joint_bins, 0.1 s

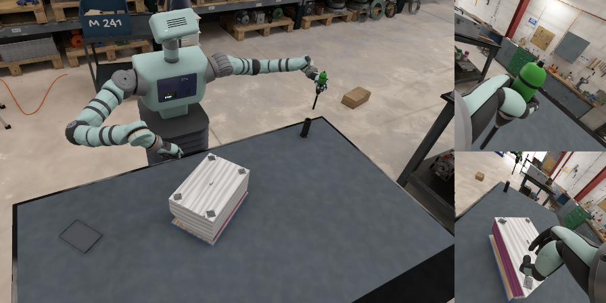R joints 65 61 -37 102 133 -91 13, 467 -147 296, -18 8 -98, 36 93 1, 4, tips 15 27 91, 15 52 91, 6 37 62. L joints -28 57 61 87 136 -61 48, 323 662 345, 75 -62 -22, -63 -78 5, 0, tips 12 -35 103, 17 -39 104, 4 -37 101. Torso joints 248. Base. Camera 1306 -353 1151, -64 34 -69, 42 90 5

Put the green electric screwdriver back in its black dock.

128 128 128 128 128 128 128 14 128 128 128 128 128 128 128 128 128 130 123 126 128 128 127 124 0 128 128 128 128 128 128 128 128 128 128 128 128 128
